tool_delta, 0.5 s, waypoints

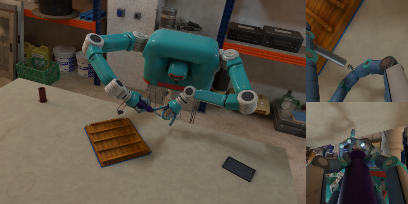R 37 723 1103, 69 62 36, -4 -47 88, 29, tips 0 -21 123, 21 0 122, 0 22 122, -21 0 122. L 148 826 1161, -64 75 -14, -21 0 98, 0, tips 0 5 111, 83 0 119, 0 -5 111, -75 0 122. Base. Camera 915, 6 53 85, 99 -12 0

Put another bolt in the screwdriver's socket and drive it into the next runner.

R499501505500500500485t501523487i466500477m506468480r529501482 L500500500500500500501t500497497i502500499m500507495r500500500 B500500500
